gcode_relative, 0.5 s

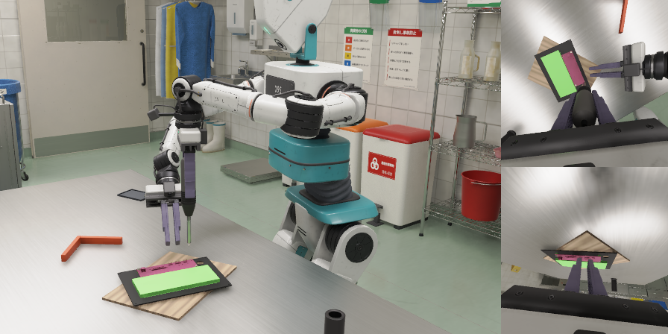R 521 161 821, 13 77 -63, -99 17 0, 14. L 487 210 972, 1 -1 -100, -18 -98 1, 38. Base. Camera 831 1484 1400, -36 -89 -27, -93 37 1

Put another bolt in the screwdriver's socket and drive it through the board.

T1 G91 G1 X0.4 Y10.5 Z-34.2 A-0.6 B0.2 C-0.1 S14.4
T2 G91 G1 X-0.4 Y3.1 Z-26.8 A0.3 B0.4 C1.7 S27.9
